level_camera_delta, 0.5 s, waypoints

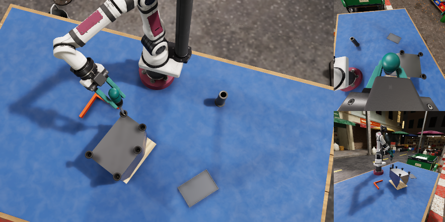R -175 943 337, 52 77 -37, -58 -1 -82, 34. Camera 1307, -1 95 30, 100 1 0

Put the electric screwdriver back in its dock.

R497513503500500500490
